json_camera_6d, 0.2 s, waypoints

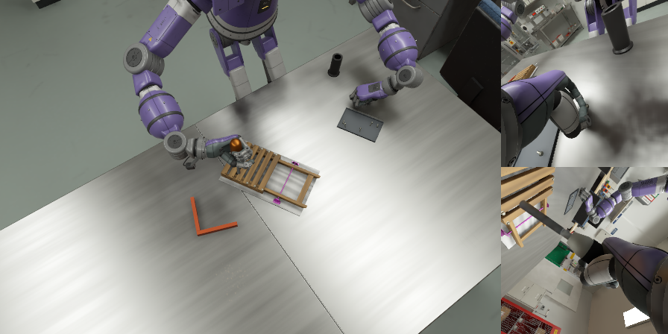R 5 -5 993, 74 60 -30, 67 -65 36, 0, tips 35 63 103, 20 37 70, 6 35 69, -9 32 63. L 420 -243 1350, -5 42 91, 99 11 0, 0, tips 18 -40 104, 19 -54 106, 6 -44 67, -10 -42 60. Base. Camera 1100, -3 -45 -89
{"right": {"position": [0.005, -0.005, 0.993], "rotation": [-0.018, 0.467, 0.884, 0.671, -0.650, 0.357], "gripper": 0.000, "thumb": [0.035, 0.063, 0.103], "index": [0.020, 0.037, 0.070], "middle": [0.006, 0.035, 0.069], "ring": [-0.009, 0.032, 0.063]}, "left": {"position": [0.420, -0.243, 1.350], "rotation": [0.100, -0.901, 0.422, 0.994, 0.111, 0.000], "gripper": 0.000, "thumb": [0.018, -0.040, 0.104], "index": [0.019, -0.054, 0.106], "middle": [0.006, -0.044, 0.067], "ring": [-0.010, -0.042, 0.060]}, "base": [0.000, 0.000, 0.000]}

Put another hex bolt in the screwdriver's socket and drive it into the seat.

{"right": {"position": [0.005, -0.005, 0.992], "rotation": [-0.022, 0.464, 0.885, 0.671, -0.650, 0.357], "gripper": 0.000, "thumb": [0.034, 0.068, 0.100], "index": [0.021, 0.045, 0.057], "middle": [0.005, 0.045, 0.056], "ring": [-0.010, 0.044, 0.054]}, "left": {"position": [0.421, -0.244, 1.351], "rotation": [0.101, -0.902, 0.420, 0.994, 0.110, -0.003], "gripper": 0.000, "thumb": [0.018, -0.043, 0.104], "index": [0.019, -0.051, 0.105], "middle": [0.006, -0.044, 0.066], "ring": [-0.010, -0.042, 0.059]}, "base": [0.000, 0.000, 0.000]}
